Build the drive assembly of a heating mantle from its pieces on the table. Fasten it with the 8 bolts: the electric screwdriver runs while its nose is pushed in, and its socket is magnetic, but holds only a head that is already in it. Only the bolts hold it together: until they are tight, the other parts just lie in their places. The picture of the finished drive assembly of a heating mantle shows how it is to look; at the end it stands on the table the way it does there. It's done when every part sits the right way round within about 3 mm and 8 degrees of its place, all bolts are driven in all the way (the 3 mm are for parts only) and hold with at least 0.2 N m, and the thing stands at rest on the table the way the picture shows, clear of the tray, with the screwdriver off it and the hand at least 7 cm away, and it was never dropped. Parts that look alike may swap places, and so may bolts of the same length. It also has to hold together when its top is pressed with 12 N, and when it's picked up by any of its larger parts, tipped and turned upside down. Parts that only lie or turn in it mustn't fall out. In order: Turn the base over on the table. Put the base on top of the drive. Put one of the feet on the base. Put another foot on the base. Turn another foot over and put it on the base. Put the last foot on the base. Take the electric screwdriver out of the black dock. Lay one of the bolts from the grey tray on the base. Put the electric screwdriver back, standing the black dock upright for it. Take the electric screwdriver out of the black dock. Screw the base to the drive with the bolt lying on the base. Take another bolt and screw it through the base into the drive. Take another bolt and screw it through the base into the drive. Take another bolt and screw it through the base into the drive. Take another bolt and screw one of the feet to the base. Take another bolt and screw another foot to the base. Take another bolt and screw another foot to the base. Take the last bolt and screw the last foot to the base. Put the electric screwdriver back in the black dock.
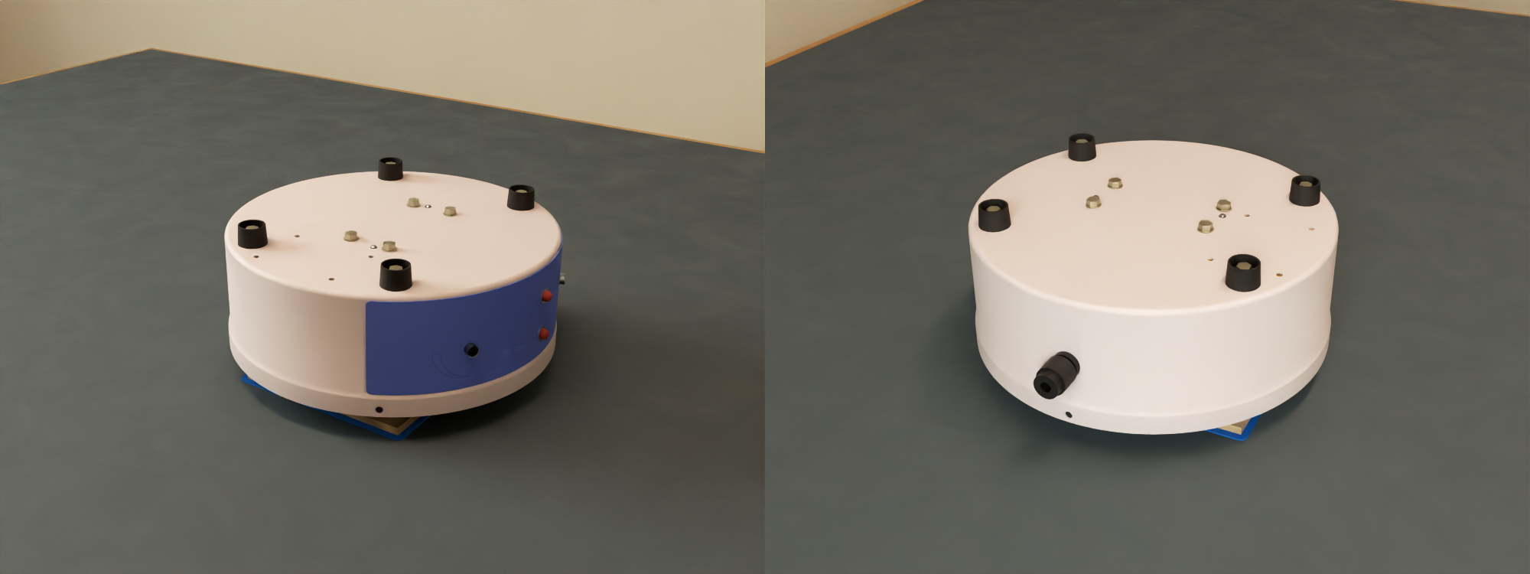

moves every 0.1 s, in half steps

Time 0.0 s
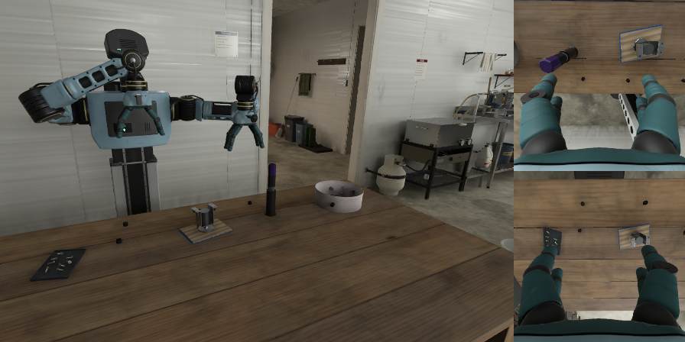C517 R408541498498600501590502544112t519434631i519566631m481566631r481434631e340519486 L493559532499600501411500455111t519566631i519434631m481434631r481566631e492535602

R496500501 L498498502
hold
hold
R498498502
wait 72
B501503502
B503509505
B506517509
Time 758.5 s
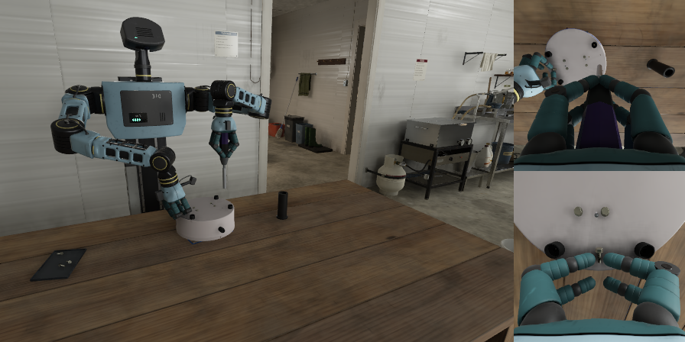C517 R437613488516598514562501421008t519488609i519512609m481512609r481488609e355544489 L474563517500600498589501545000t519507629i519492629m481491629r481510629e506528583

Rt500505500i500495500m500495500r500505500
Rt500505500i500495500m500495500r500505500
R496498501i500495500m500495500r500505500
Rt500501500i500498499m500498499r500502499
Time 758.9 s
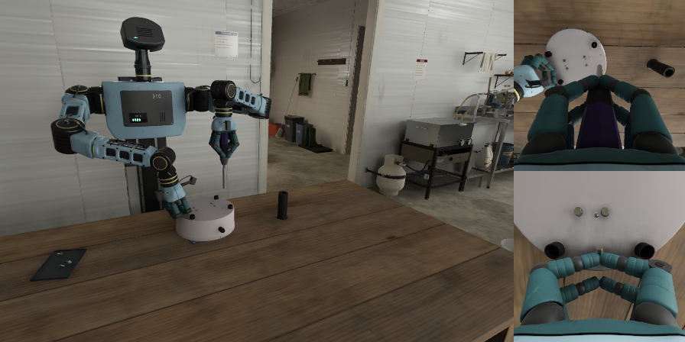C517 R437613488515598514562501421000t519494609i519507609m481507609r481493609e355543489 L474563517500600498589501545000t519507629i519492629m481491629r481510629e506528583

Rt500501498i500497497m500497497r500503497
R498500500
Rt500503498i500497498m500496497r500504497
Rt500503499r500505497
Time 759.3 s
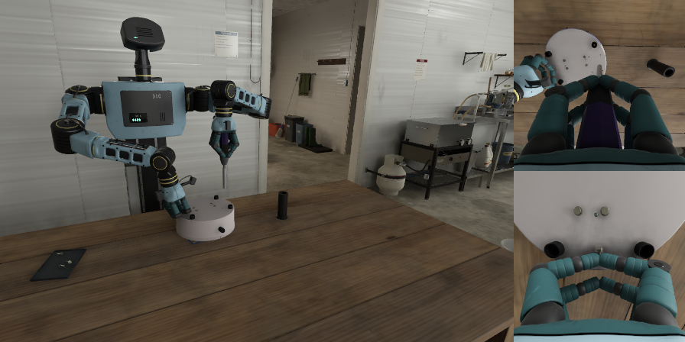C517 R437613488515598514561501421000t519494608i519506608m481506608r481494608e355543489 L474563517500600498589501545000t519507629i519492629m481491629r481510629e506528583

Ri500496498m500495497
Ri500495498r500506497
R498500502t500504498i500494497m500494496r500506496
Rt500504497i500494496m500493496
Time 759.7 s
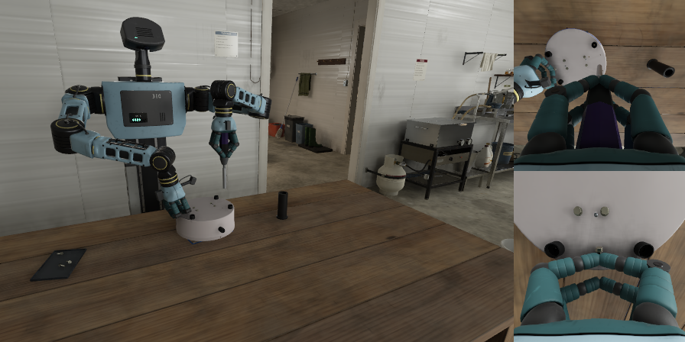C517 R437613488515598514561501421000t519495608i519506608m481506608r481494608e355543489 L474563517500600498589501545000t519507629i519492629m481491629r481510629e506528583

Rt500505497i500493495m500493495r500507495
Rm500492495
Rt500505496i500492494m500492494r500508494
Rt500506496m500491494
Rt500506495i500491493m500491493r500509493
hold
Rt500507495i500490492m500490492r500510492
Ri500489492
R498498502t500507494i500489491m500489491r500511491
R498494502t500508494
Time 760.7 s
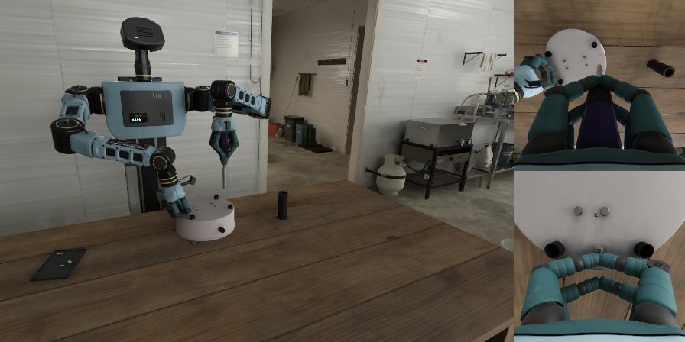C517 R437613488515598514561501421000t519495608i519505608m481505608r481495608e355543489 L474563517500600498589501545000t519507629i519492629m481491629r481510629e506528583

R497486504t500508493i500488490m500488490r500512490
R497480504i500487489r500513489
R496480501t500509493m500487489
Rt500509492i500486488m500487488r500513488
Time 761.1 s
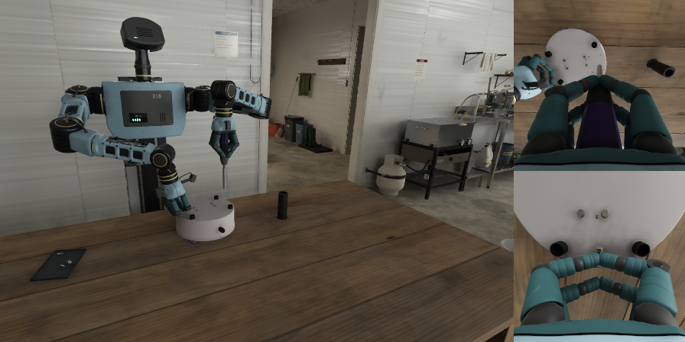C517 R437611488515598514561501421000t519495608i519505608m481505608r481495608e354542488 L474563517500600498589501545000t519507629i519492629m481491629r481510629e506528583

Rr500514488
R498498502t500510491i500485487m500486487r500514487
hold
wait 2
R499492504508500491500 L494494499492500509500
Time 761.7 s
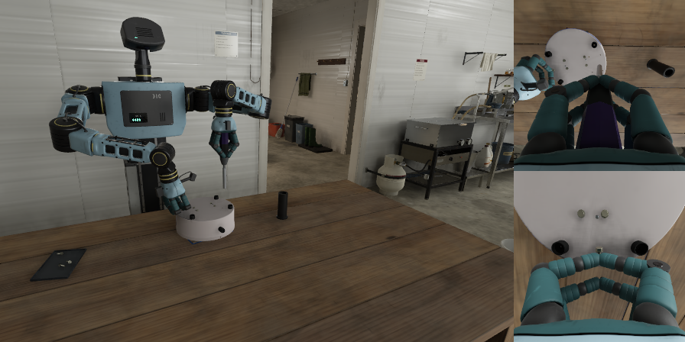C517 R437610488516598514561501421000t519495608i519505608m481505608r481495608e354542488 L474563517500600498589501545000t519507629i519492629m481491629r481510629e506528583

R503484507516500481500 L493494497486500520500
R508478512525502466500 L489490496478498530500
R513478517533502457500 L486488497475498536500
R517480520536502452500 L486488497472498539500t499488494
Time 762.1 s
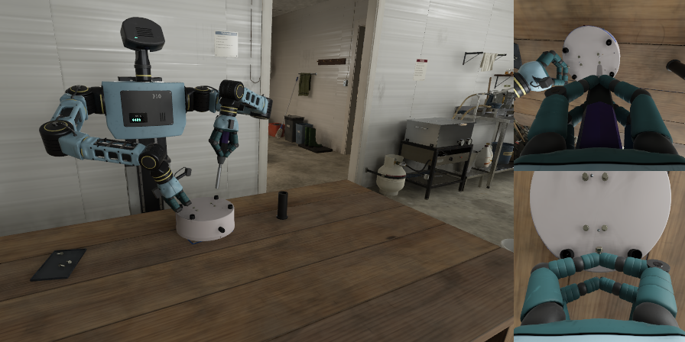C517 R439607490531592526561502421000t519495608i519505608m481505608r481495608e348545488 L473562516485598487587519545000t519507629i519492629m481491629r481510629e508529590

R517480520538500450500 L487490495470498541500r500477487
R517482518536502450500 L485492495470498541500
R517482516536502450500 L485492495472496541500
R516486513531502457500 L483498495477498534500
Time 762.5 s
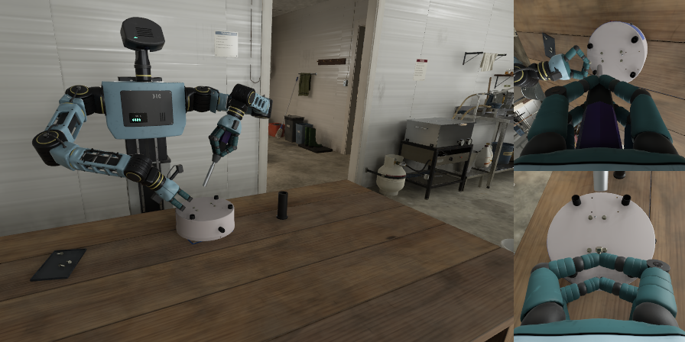C517 R443604494558568546561501421000t519495608i519505608m481505608r481495608e340554490 L469560514460586469577550540000t519507629i519492629m481491629r481509629e509530602

R512490511525502468500 L483504493483498523500
R507494507514500480500 L485506493491500513500
hold
R500498502503500496500
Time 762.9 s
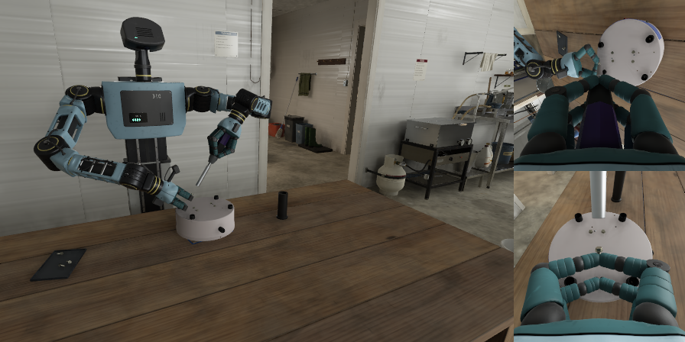C517 R445603495565557551561501421000t519495608i519505608m481505608r481495608e339559493 L468561513453581464572558537000t519507629i519492629m481492629r481509629e508531605

L498498502
hold
hold
hold
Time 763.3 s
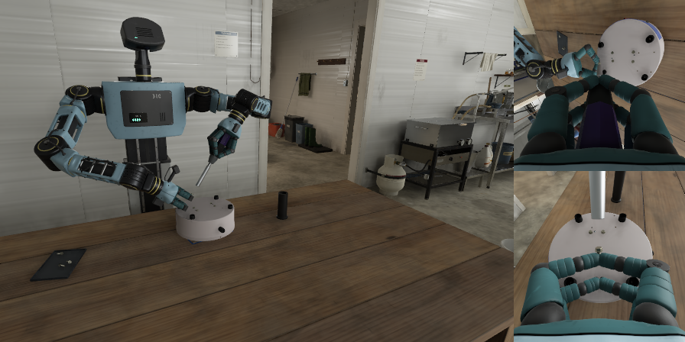C517 R446603495565556551561501421000t519495608i519505608m481505608r481495608e339559493 L468561513453581464572558537000t520507629i519492629m481492629r481509629e508531605

hold
hold
hold
hold
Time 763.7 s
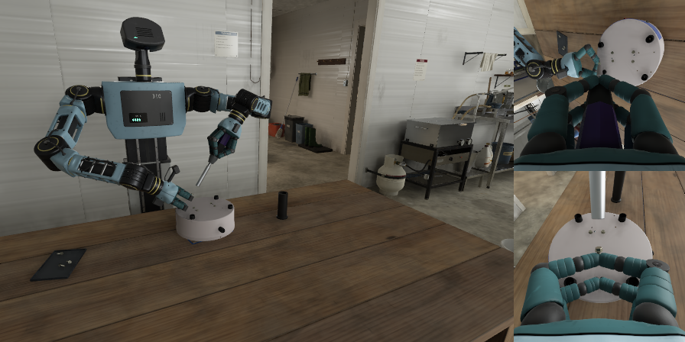C517 R446603495565556551561501421000t519495608i519505608m481505608r481495608e339559493 L468561513453581464572558537000t519507629i519492629m481492629r481509629e508531605

hold
hold
hold
hold
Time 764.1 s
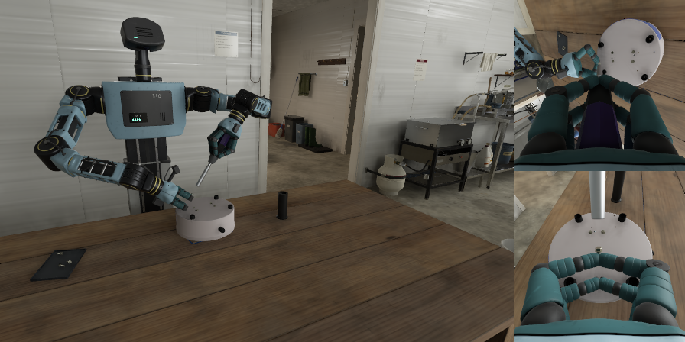C517 R445603495565556551561501421000t519495608i519505608m481505608r481495608e339559493 L468561513453581464572558537000t520507629i519492629m481492629r481509629e508531605

hold
hold
hold
hold
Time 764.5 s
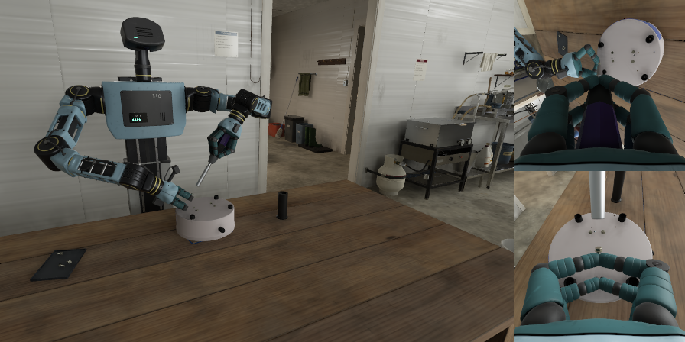C517 R445603495565556551561501421000t519495608i519505608m481505608r481495608e339559493 L468561513453581464572558537000t520507629i519492629m481492629r481509629e508531605

hold
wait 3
L496498501
L492506498
L487514495
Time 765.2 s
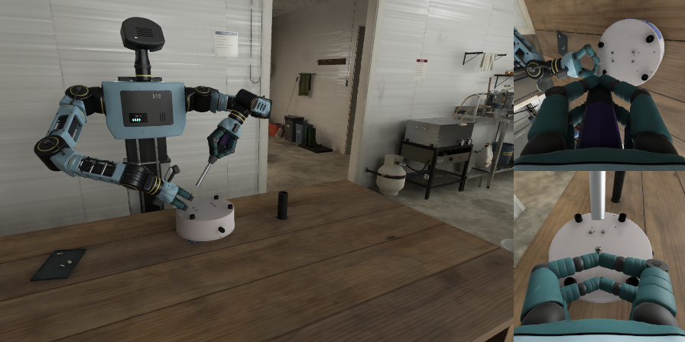C517 R445603495565556551561501421000t519495608i519505608m481505608r481495608e339559493 L467562512453581464572558537000t520507629i519492629m481492629r481509629e508531605

L485518493
L483516493
hold
hold
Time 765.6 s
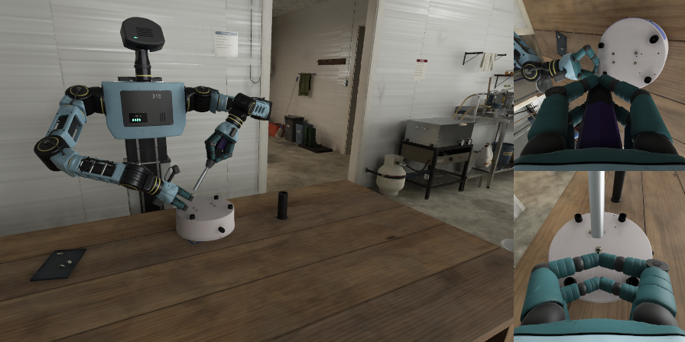C517 R446603495565556551561501421000t519495608i519505608m481505608r481495608e339559493 L465565511453581464572558537000t520507629i519492629m481492629r481509629e508532603

hold
hold
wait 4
L496500499
Ri500487488 L494506497
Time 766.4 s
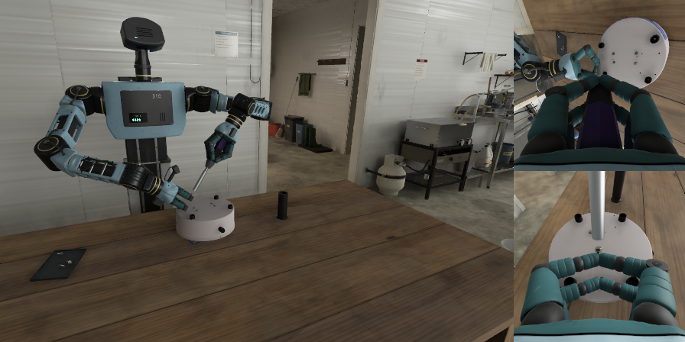C517 R445603495565556551561501421000t519495608i519505608m481505608r481495608e339559493 L465565511453581464572558537000t520507629i519492629m481492629r481509629e508532603

L491510494
L491510494
L491508496495508495500
L494504501486522489500
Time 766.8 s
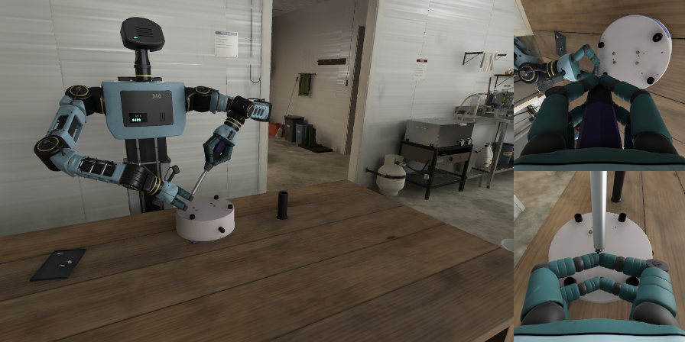C517 R445603495565557551561501421000t519495608i519505608m481505608r481495608e339559493 L464567510453581464573558536000t520507629i519492629m481492629r481509629e508533602

L495502503480532486500
L495500503479538484500
L494496501479538484500
R498496502 L494496499479538484500
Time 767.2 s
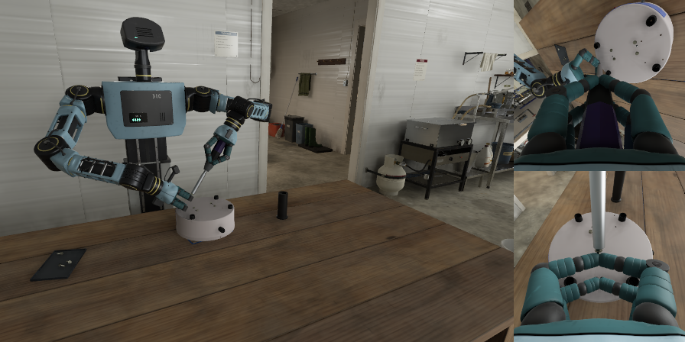C517 R445603495565556551561501421000t519495608i519505608m481505608r481495608e339559493 L464568510453581464584553509000t520507629i519492629m481492629r481509629e508534602

L494496499479538484500
L498498500479538484500
L498500502477538483500
L500500502477538483500
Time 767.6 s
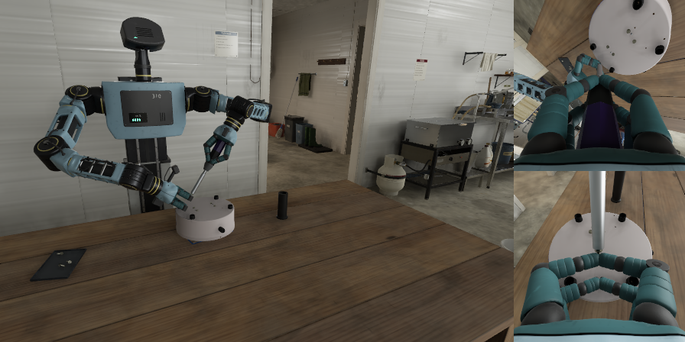C517 R445603495565556551561501421000t519495608i519505608m481505608r481495608e338559493 L464568510453581464588544481000t520507629i519492629m481492629r481509629e508534602

L497500504477538483500
L497498504479538484500
L495498503479538484500
L496496501479536484500
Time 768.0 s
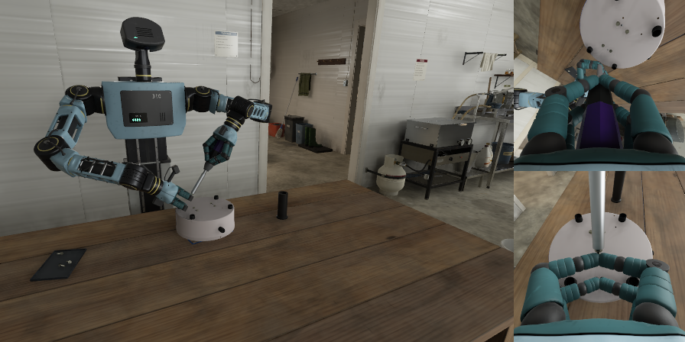C517 R445603495565556551561501421000t519495608i519505608m481505608r481495608e339559493 L464568510452580465584531456000t520507629i519492629m481492629r481509629e508535602

L496496501477538483500
L496498499477538483500
L496498501479538484500
L498498502479536484500
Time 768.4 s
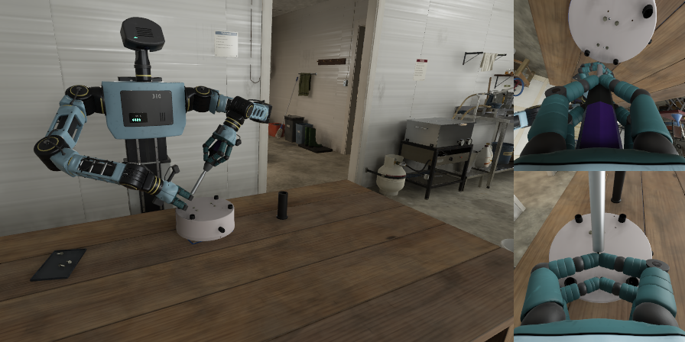C517 R445603495565556551561501421000t519495608i519505608m481505608r481495608e339559493 L464568510452581465575517436000t520507629i519492629m481492629r481509629e508535602

Ri500487489 L500498502479538484500
L498498502477538483500
L496498501482528486500
L496498501
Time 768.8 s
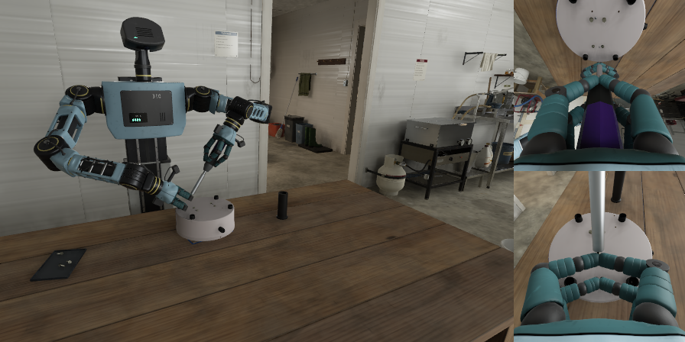C517 R445603495565557551561501421000t519495608i519504608m481505608r481495608e339559493 L464568510453581465560500420000t520506629i519492629m481492629r481509629e508535602

L496500501
L496500501500502500500
hold
hold
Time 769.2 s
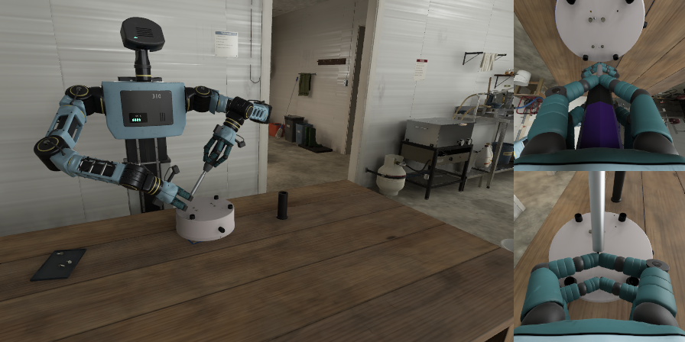C517 R445603495565556551561501421000t519495608i519504608m481505608r481495608e338559493 L464569510452581465558499419000t520506629i519492629m481492629r481509629e508536602

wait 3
Le495528493
hold
Rt500510490
hold
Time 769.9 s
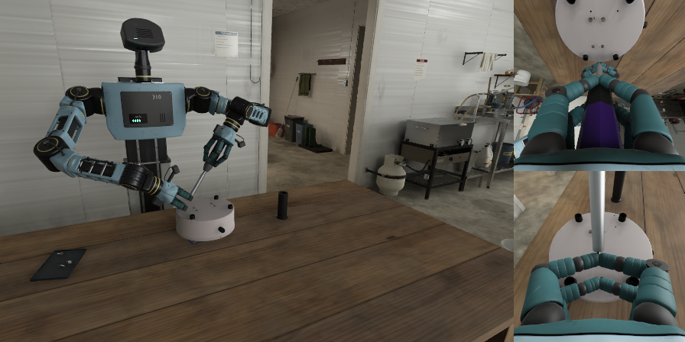C517 R445603495565556551561501421000t519495608i519504608m481505608r481495608e338560493 L464569510452581465558499419000t520506629i519492629m481492629r481509629e507539601

hold
hold
hold
hold
hold
Ri500487490
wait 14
Rt500510491i500488491m500487488r500513488
Rt500505496i500495496m500494495r500506495
Rt500499500i500501500m500501500r500499500
Rt500497500i500503500m500503500r500497500
R498500502t500495500i500505500m500504500r500496500
Rt500492500i500509500m500508500r500493500
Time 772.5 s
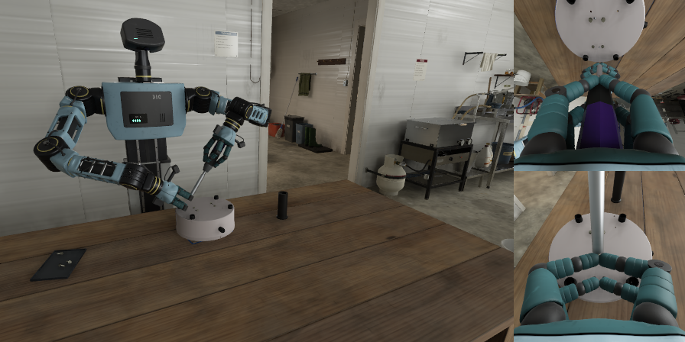C517 R445603495565556551561501421000t519492608i519507608m481508608r481492609e338560493 L464569510452581465558499419000t520506629i519492629m481492629r481509629e507539601

Rt500493500i500508500r500493500
Ri500506501
hold
Rt500499501
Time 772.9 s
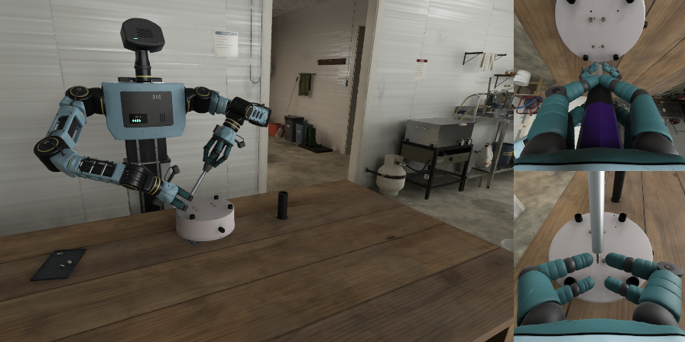C517 R445603495565556551561501421014t519485609i519515609m481514609r481485609e338560493 L464569510452581465558500419000t520506629i519492629m481492629r481509629e507539601

hold
R494494499 L497490506502496498500
R489490496 L498480510506492499500
R481482492 L490474508513484496500
R474476487 L480474500521476496500
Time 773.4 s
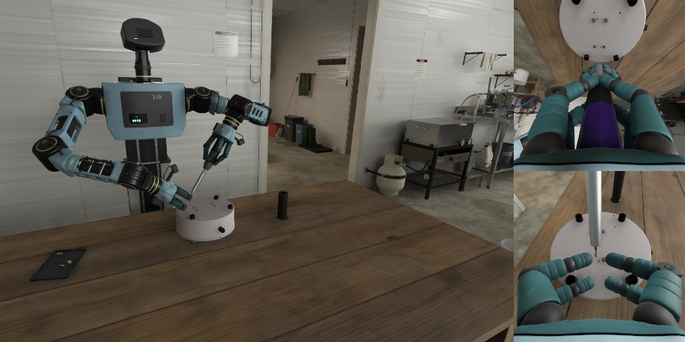C517 R444602495565557551561501421014t519485609i519515609m481515609r481485609e337559493 L464567511454582466562502422000t520506629i519492629m481492629r481509629e507538601

R471478484503504505500 L469480494525470495500
R471488482509512514500 L463486493528468493500
R461498478519524528500 L461490492528466493500
R450504474526534542500 L458490494526466493500
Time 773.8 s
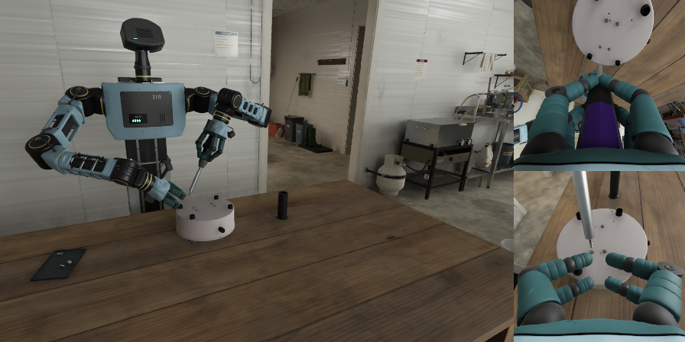C517 R439599491564559549555510417014t519485609i519515609m481515609r481485609e333557491 L458564510463589472576511436000t520506628i519492629m481492629r481509629e506538591

R437506465533544551500 L458492494526464493500
R430506462536552558500 L458494494524464490500i500521488
R428504462535558560500e471456482 L459494492524464490500
R430506464533560561500 L461494490522464490500
